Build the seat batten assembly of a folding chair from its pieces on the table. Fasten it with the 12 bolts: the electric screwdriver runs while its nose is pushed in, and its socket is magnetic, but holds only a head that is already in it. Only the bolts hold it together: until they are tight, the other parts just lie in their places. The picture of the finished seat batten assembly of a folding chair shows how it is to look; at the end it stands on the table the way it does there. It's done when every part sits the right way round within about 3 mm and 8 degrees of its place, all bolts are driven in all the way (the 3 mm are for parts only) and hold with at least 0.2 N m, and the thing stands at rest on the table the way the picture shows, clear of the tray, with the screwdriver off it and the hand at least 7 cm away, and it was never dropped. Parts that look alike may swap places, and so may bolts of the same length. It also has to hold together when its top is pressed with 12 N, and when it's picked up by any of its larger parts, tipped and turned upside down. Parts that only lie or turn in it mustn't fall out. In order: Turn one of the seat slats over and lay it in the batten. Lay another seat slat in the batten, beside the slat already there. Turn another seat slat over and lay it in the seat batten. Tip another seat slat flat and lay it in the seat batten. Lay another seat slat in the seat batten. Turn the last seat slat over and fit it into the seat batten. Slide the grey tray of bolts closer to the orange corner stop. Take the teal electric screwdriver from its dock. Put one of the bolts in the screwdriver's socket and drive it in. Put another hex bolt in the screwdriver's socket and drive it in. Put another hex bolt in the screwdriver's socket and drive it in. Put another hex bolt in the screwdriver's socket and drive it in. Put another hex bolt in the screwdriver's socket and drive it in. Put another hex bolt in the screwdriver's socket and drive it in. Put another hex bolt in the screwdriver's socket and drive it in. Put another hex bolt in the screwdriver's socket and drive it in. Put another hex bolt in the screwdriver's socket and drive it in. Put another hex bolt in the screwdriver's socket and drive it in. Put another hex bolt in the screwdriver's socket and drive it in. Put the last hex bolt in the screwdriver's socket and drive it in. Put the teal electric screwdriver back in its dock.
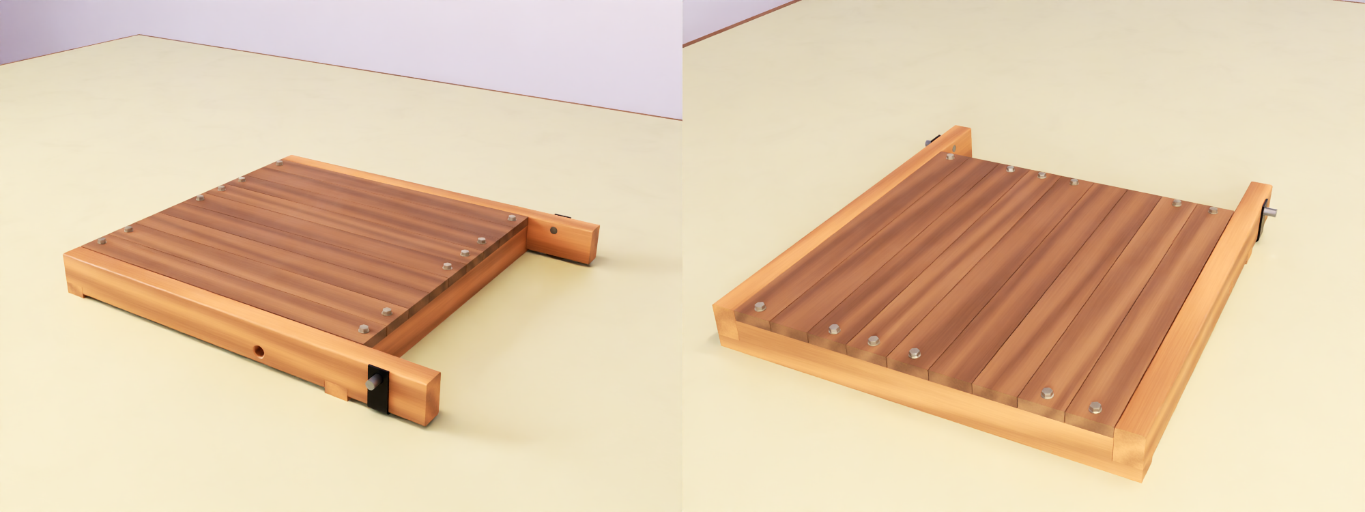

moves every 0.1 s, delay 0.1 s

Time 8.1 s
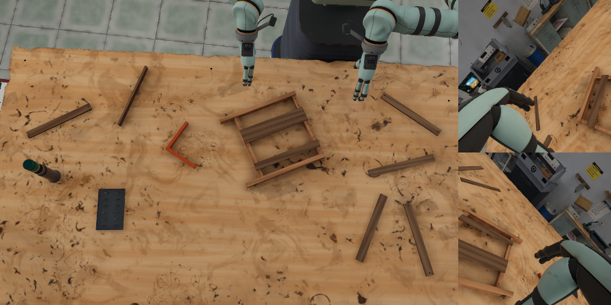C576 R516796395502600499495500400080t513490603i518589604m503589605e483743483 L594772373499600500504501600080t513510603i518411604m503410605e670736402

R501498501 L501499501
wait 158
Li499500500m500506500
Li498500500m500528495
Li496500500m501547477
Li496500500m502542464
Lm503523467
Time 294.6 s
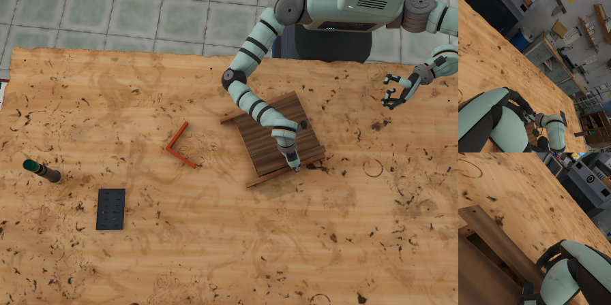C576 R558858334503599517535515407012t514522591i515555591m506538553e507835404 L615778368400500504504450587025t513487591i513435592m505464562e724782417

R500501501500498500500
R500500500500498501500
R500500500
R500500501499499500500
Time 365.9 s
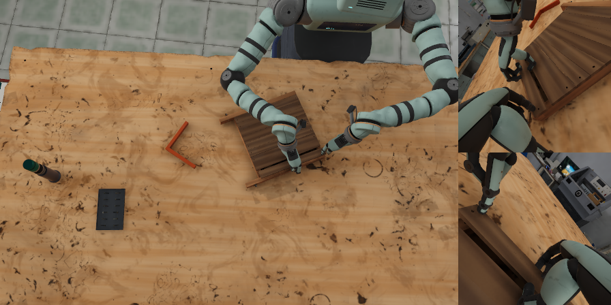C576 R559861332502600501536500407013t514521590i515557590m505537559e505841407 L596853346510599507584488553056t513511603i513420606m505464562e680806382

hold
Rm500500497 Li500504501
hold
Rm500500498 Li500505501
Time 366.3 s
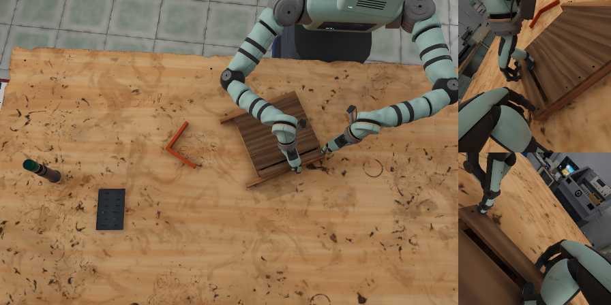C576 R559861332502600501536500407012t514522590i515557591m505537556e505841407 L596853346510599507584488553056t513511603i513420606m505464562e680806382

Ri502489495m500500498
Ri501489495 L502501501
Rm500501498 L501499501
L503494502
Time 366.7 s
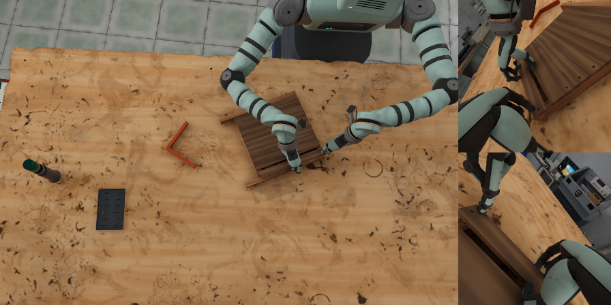C576 R559861332502600501536500407013t514521591i514557591m505537553e505841407 L596853346510599507584488553055t513511603i513422606m505464562e680806382

Rt501511496 L507487505
L512480508i500492499
L517475512i500488498
L522472515i500489497
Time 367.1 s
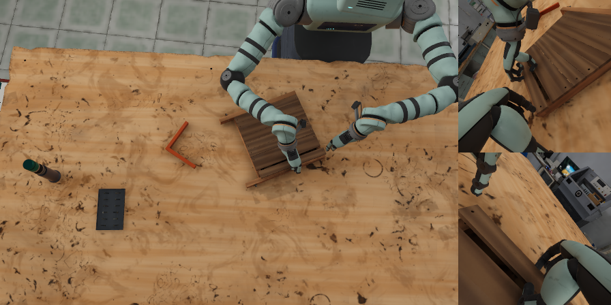C576 R559861332502600501536500407013t514521591i514556591m505538553e505841407 L601846350510599507584487553058t513511603i513417606m505464562e685801384

L527471517i500494498
L531471519
R500498501 L534472522
R500493501 L535474523
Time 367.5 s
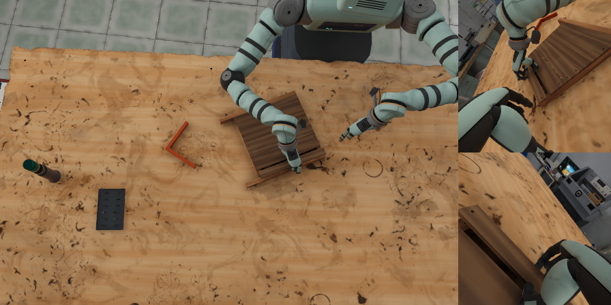C576 R559861332502600501536500407013t514521591i514557591m505538553e505841407 L614834358510599507584488553060t513511603i513411604m505464562e698794390

R500485501 L533475522501500499500
R499478503501500500500 L528477520
R496473508502500499500 L520484515
R493473514503500499500 L512490509
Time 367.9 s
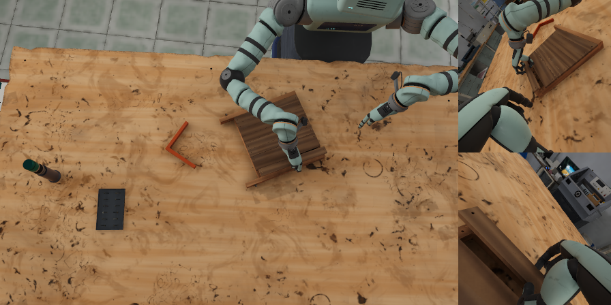C576 R558852334503600502536501407013t514522591i514557591m505538553e504835406 L626825366511599507584487554060t513511603i513411604m505464562e710789398

R490476520505500498500 L505495504
R490480522506499498500
R493485518504499498500
R496491512503500499500
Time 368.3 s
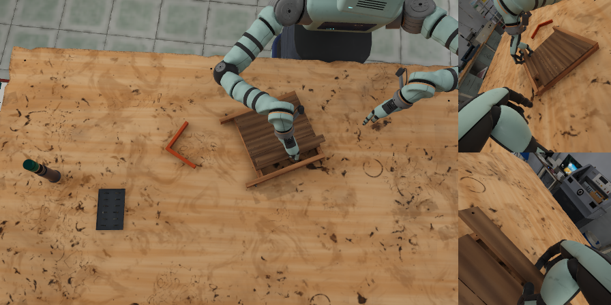C576 R554844342505599509537506407013t514522590i514557591m505538553e498829409 L627824366511599508583487553060t513511603i513411604m505464562e711788399

R498495505
hold
R500499501
hold
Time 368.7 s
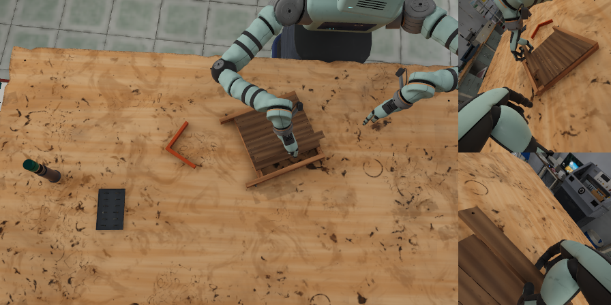C576 R554843343505599510537508407013t514522590i514557591m505538553e497828409 L628824366511599508583486553060t513511603i513411604m505464562e710788399

hold
Ri502489495
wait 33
R501499500
R503505494502500500500
R505512488505501500500e516509488
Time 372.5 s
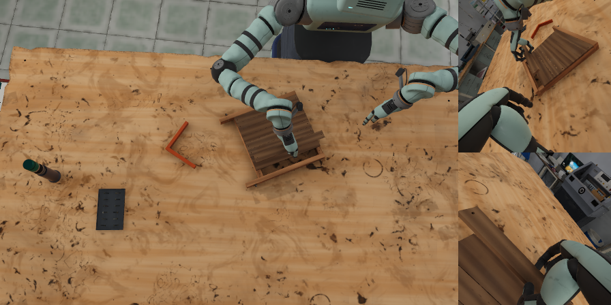C576 R554844343506599511537508407013t514522591i514556591m505538553e499829408 L627824366511599508583486553060t513511603i513411604m505464562e710788399

R507519482507501500500
R508522481507501500500
R505518487505501501500
R502512494
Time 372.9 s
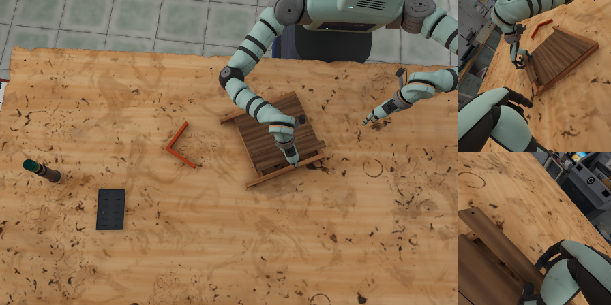C576 R557853335506598521536518408013t514522591i514556591m505538553e507832402 L628824366511599508583486553060t513511603i513411604m505464562e710788399

R501507499
R501505501
R501503501
hold
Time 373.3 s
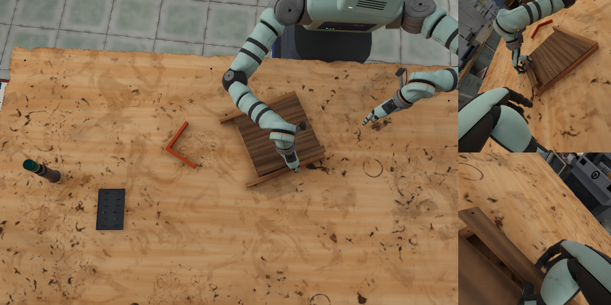C576 R557857334505597522535519408013t514522591i514556591m505538553e507834402 L627824366511599508583487553060t513511603i513411604m505464562e710788399

hold
hold
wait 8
Rt500510496
hold
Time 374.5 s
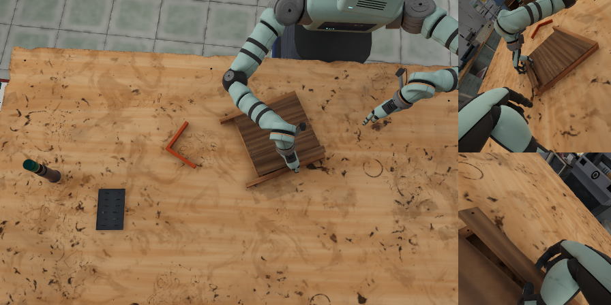C576 R557857334505597522535519408013t514522590i514556591m505538553e507834402 L628824366511599508583486553060t513511603i513411604m505464562e710788399

hold
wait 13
Rt501510496
hold
hold
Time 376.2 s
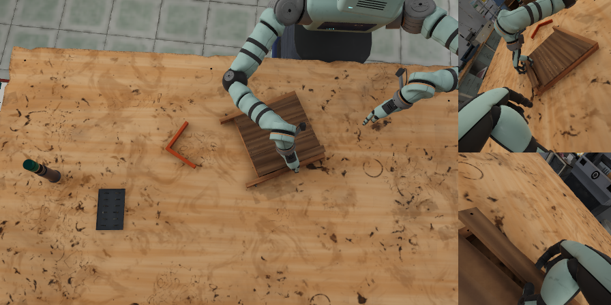C576 R557857334505597522535519408013t514522590i514556591m505538553e507834402 L628824366511599508583486553060t513511603i513411604m505464562e710788399

hold
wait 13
R500499502
R500501502500499500500
R500501502500498500500
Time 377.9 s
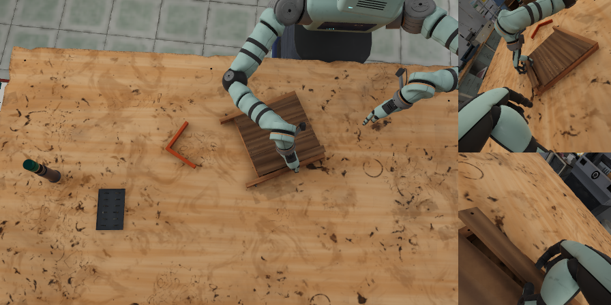C576 R557858334505597522536519408013t514522590i514556591m505538553e507834403 L628824366511599508583486553060t513511603i513411604m505464562e710788399

R500501502
R500502502500498500500
R501501502500498501500
R501500501
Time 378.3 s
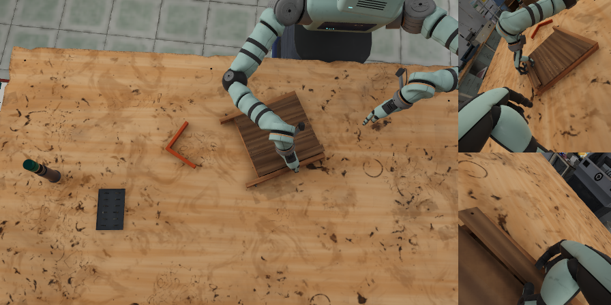C576 R557859335504597522538519410013t514522590i514556591m505538553e507835403 L627824366511599508583486553060t513511603i513411604m505464562e710788399

R500500501499499500500
R500500501
R500500501498499499500
R501499501496499498500
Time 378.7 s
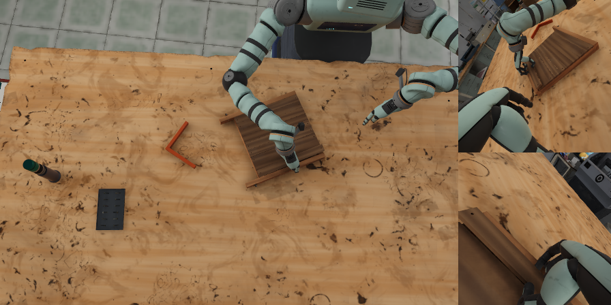C576 R557860334504598520540517410013t514522590i514556591m505538553e507836403 L628824366511599508583486553060t513511603i513411604m505464562e710788399

R500499501494500498500
R500500500494500498500
R500499500494500498500
R500499501495500498500
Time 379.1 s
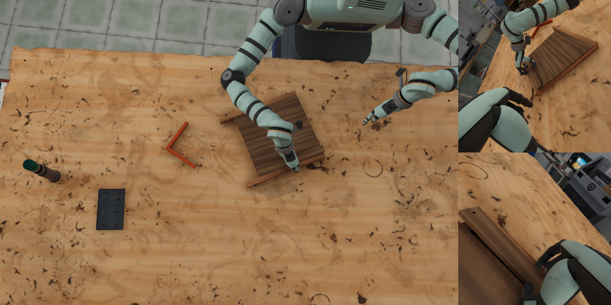C576 R557860334507599512540508409013t514522591i514556591m505538553e505839406 L627824366511599508583486553060t513511603i513411604m505464562e710788399

R501499502
hold
R500498501499500500500
R500498501
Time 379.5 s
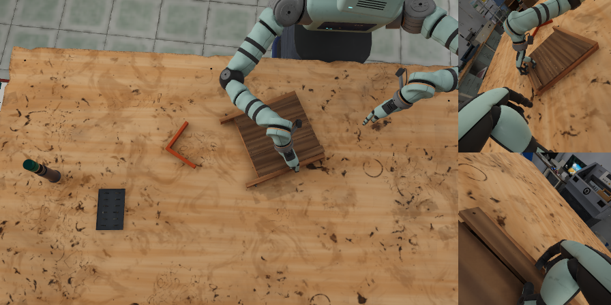C576 R557861334508599509540505409013t514522591i514556591m505538553e504840407 L628824366511599508583486553060t513511603i513411604m505464562e710788399

hold
hold
hold
Rt500510496
hold
hold
hold
hold
hold
hold
hold
hold
hold
hold
hold
hold
hold
hold
hold
hold
hold
hold
Rt499510496
hold
hold
Ri502488494
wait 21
Rt500508497i502491496
Rt500503499i501497499
Rt500499500i500501500
Rt500498500
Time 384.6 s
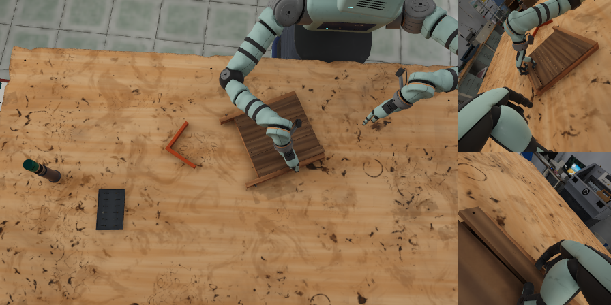C576 R557861334508599509540505408013t514521591i515557591m505538553e504840407 L627824366511599508583486553060t513511603i513411604m505464562e710788399

Rt500499500
hold
Rt499498500i499502500
Rm500499504
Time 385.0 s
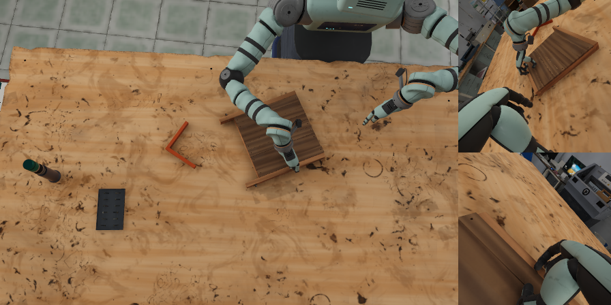C576 R558861334508599509540505408016t514519591i514559591m505538553e504840407 L627824366511599508583486553060t513511603i513411604m505464562e710788399

Ri500503500m500498506
Rt500498500i500503500m500499507
Rm500500505
Rm500501504
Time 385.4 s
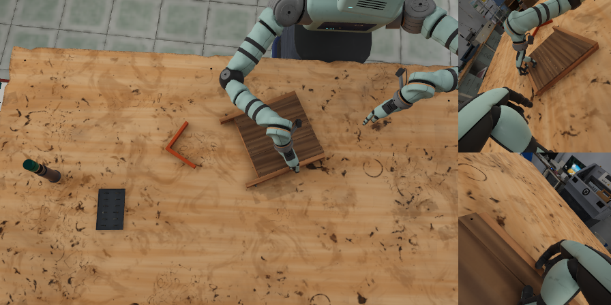C576 R558861334508599509540505408019t513517591i514562591m505536560e504840407 L628824366511599508583486553060t513511603i513411604m505464562e710788399

Rt500498500i499502500
hold
hold
R500494501
R502487501
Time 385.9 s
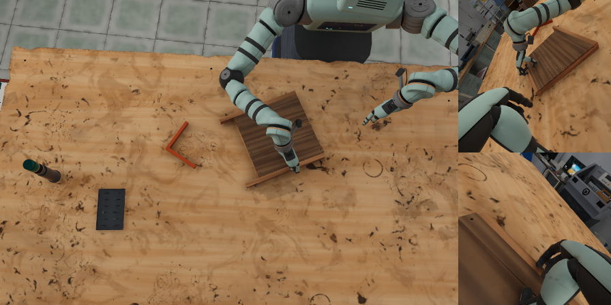C576 R558860334508599509540505408022t513515591i513563591m505537562e504840407 L627824366511599508583486553060t513511603i513411604m505464562e710788399

R507478504
R511471506
R512471506
R511477506
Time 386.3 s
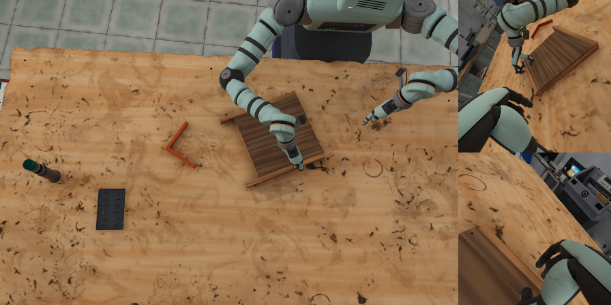C576 R561851335508599509540505408022t513515591i513564591m505537562e505833404 L627824366511599508583486553060t513511603i513411604m505464562e710788399

R507487504
hold
hold
hold
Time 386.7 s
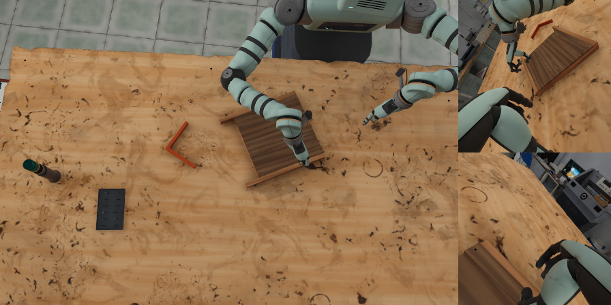C576 R563846336508599509540505409022t513515591i513564591m505537562e506831403 L627824366511599508583486553060t513511603i513411604m505464562e710788399

hold
hold
hold
hold
hold
R500498501
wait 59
R499499503t498495500i499505500
R495502505501500502500t499490504i499510505
R492504508501501503500t500487510i500515512e498504503
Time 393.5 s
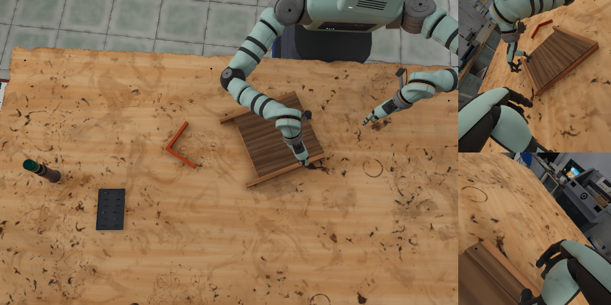C576 R562847337507599509540506409030t512510592i513569593m505537562e505831403 L628824366511599508583486553060t513511603i513411604m505464562e710788399

R490506511501501503500t500486512i500517512
R488507511502501504500t501484508i500512507
R488507511502501504500t501490503
R489507511502501504500t500495500i500503499
